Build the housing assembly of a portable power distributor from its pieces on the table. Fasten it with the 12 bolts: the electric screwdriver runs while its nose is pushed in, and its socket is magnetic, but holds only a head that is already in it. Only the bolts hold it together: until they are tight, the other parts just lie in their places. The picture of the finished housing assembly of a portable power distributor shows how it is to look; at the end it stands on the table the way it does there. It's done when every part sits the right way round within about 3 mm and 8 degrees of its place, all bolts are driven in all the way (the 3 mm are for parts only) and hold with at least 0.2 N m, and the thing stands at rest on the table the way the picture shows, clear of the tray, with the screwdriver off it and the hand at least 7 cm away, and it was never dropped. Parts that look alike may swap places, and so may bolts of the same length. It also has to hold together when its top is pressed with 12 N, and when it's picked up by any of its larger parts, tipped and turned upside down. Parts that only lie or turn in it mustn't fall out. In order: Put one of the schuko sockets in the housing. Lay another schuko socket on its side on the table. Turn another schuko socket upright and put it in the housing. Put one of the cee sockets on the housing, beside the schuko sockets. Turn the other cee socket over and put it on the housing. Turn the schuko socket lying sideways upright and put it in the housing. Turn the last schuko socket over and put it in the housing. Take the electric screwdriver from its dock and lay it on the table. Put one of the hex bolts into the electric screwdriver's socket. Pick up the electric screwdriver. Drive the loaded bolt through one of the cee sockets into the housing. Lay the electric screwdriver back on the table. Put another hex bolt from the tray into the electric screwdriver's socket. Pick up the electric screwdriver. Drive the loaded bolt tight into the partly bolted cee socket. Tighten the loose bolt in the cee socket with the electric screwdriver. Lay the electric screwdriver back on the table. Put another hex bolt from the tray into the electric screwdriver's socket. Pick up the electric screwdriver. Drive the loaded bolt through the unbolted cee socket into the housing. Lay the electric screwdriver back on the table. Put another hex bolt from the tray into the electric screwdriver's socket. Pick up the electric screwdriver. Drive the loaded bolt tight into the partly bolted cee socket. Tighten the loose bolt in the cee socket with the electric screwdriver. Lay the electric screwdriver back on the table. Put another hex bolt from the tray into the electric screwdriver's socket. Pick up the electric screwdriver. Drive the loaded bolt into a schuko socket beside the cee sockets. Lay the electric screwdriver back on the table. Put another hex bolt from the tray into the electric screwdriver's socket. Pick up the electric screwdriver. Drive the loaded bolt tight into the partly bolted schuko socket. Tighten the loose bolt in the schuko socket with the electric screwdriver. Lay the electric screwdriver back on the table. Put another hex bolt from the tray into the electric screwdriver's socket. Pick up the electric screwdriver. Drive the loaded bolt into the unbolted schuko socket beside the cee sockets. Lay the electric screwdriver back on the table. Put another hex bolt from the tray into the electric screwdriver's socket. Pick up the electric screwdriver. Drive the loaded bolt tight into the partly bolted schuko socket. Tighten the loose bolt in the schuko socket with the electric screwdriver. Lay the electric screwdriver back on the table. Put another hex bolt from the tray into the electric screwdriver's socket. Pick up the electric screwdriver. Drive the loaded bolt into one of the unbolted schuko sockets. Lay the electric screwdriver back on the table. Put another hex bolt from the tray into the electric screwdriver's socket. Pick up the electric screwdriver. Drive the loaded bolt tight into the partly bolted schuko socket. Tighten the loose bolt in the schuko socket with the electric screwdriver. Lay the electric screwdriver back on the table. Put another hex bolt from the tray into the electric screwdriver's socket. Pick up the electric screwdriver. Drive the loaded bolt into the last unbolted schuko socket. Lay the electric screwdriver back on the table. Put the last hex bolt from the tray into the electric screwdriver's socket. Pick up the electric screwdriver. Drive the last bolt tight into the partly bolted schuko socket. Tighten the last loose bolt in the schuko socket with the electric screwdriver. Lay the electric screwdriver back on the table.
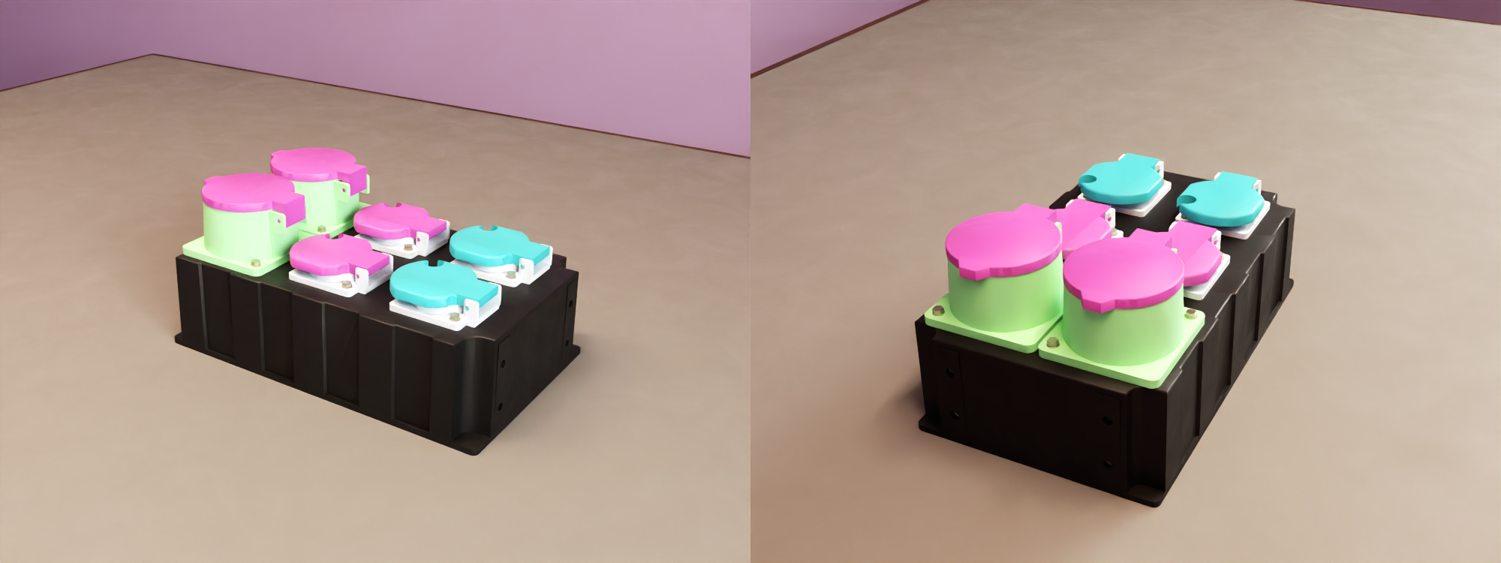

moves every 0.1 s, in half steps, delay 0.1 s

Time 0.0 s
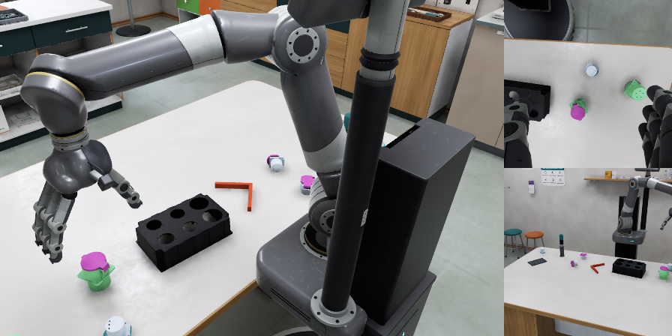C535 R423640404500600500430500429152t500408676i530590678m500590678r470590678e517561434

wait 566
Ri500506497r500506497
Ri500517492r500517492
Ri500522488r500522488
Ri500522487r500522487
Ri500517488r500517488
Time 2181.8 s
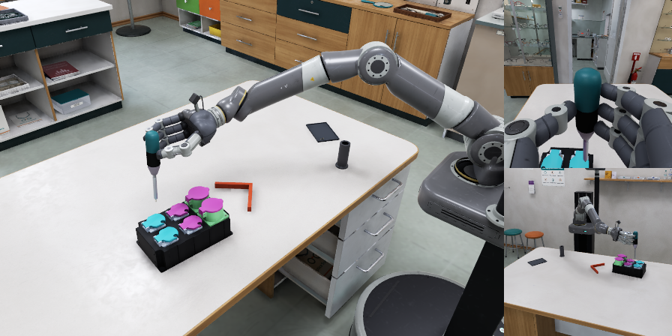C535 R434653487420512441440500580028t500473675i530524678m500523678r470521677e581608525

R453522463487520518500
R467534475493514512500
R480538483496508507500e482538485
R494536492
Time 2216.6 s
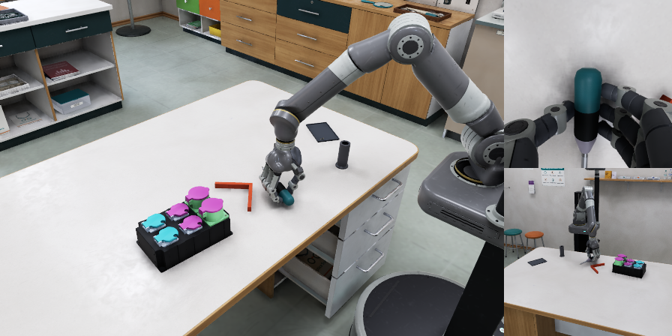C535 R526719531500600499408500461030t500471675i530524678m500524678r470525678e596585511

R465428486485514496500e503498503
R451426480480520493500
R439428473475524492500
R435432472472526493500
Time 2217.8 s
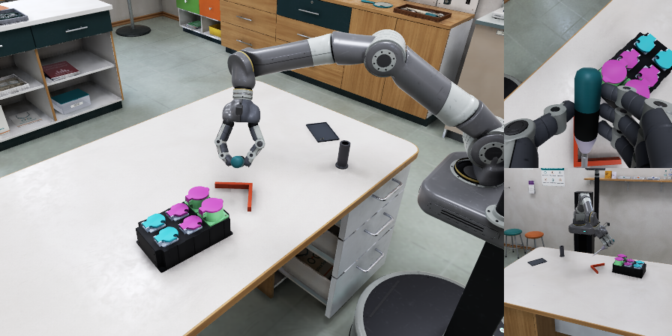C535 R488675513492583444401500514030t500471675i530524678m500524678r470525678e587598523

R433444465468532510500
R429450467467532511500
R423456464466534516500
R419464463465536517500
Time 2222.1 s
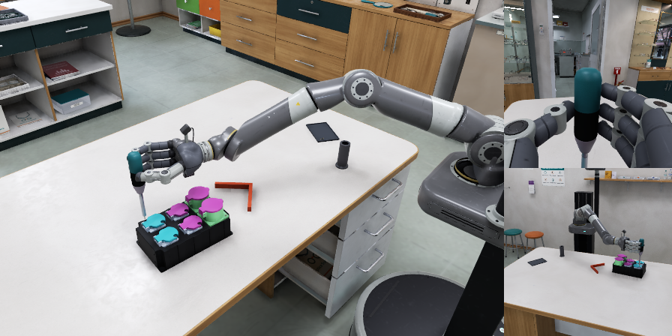C535 R425665482414500450450500586030t500471675i530524678m500524678r470524677e574624525

hold
hold
hold
hold
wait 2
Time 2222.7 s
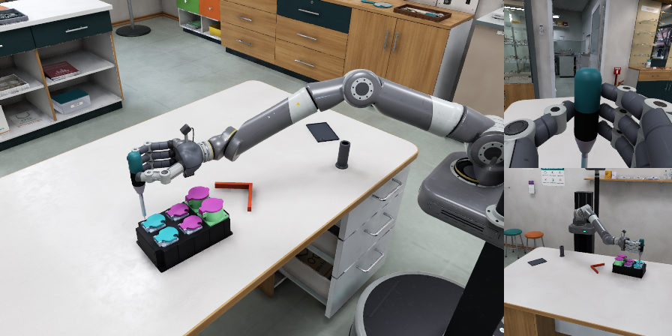C535 R425665482414500450450500586030t500471675i530524678m500524678r470524677e574624525

hold
hold
hold
Rm500487495
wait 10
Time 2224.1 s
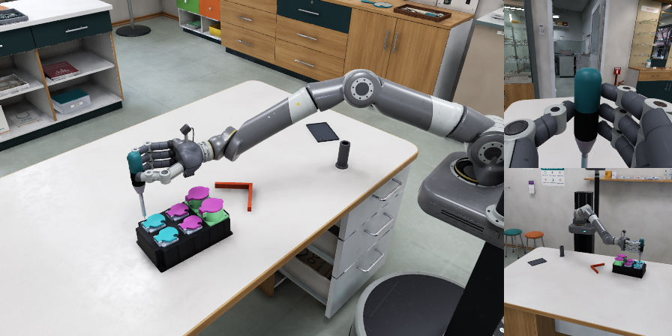C535 R425665482414500450450500586030t500471675i530524678m500524677r470524677e574624525

Ri500485495
hold
hold
hold
Rm500487496
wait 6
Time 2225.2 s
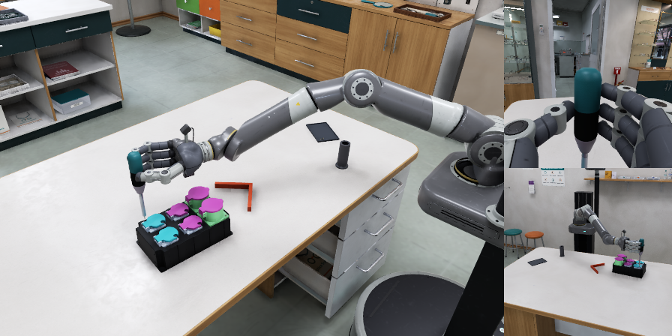C535 R425665482414500450450500586030t500471675i530524678m500524677r470524677e574624525

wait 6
Rt500523492
hold
hold
hold
R501498498
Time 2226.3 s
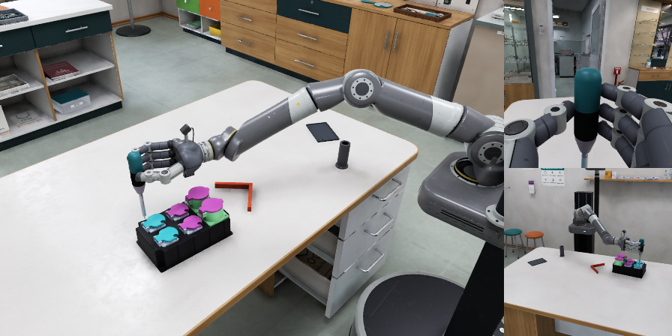C535 R425665482414500450450500586030t500471675i530524678m500524677r470524677e574624525

R500502497
R498506496
R500508497
R501508498
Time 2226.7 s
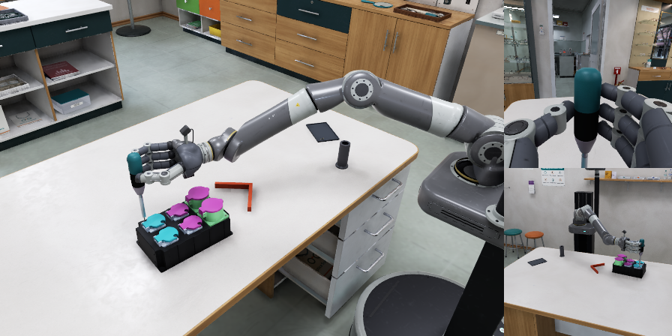C535 R425666482414500449449500586030t500471675i530524678m500524677r470524677e574625524

R501506498
R500504500
R499502502
R499500502
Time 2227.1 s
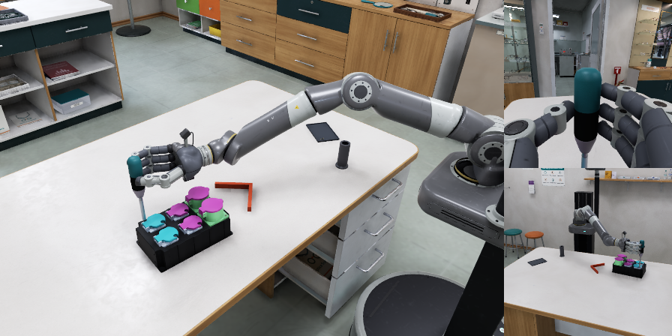C535 R425668481414500449449500586030t500471675i530524678m500524677r470524677e574626524

R500498497
R504498495
R506498500
R505496507
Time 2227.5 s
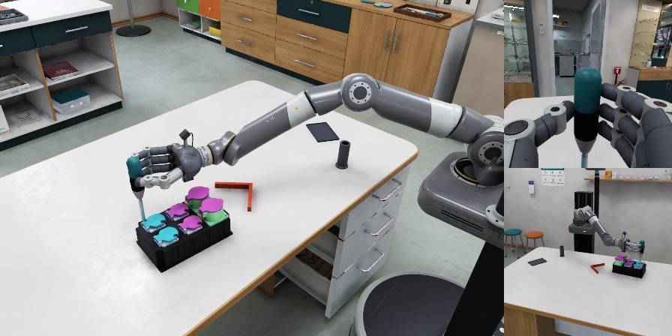C535 R425669481414500449449500586030t500471675i530524678m500524677r470524677e573626524

R498496506
R494498500
R498500493
R504498493
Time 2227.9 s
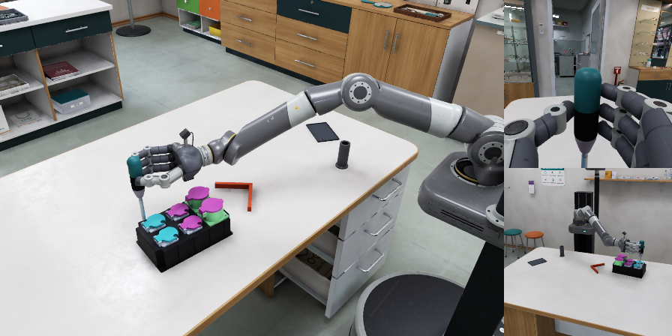C535 R424669482414500449449500586030t500471675i530524678m500524677r470524677e573627524

R507498498
R506498505
R499498507
R495498503
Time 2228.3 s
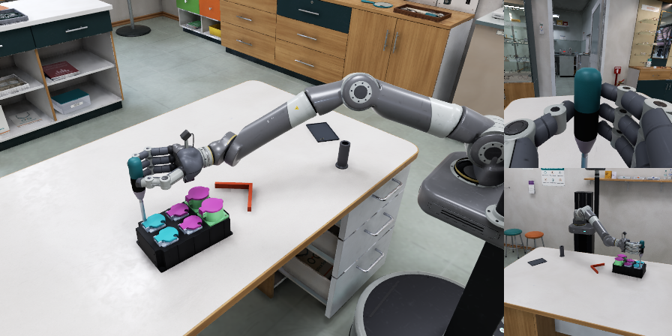C535 R425669481414500450450500586030t500471675i530524678m500524677r470524677e574626525

R497500495
R501500493
R504500498
R505500504
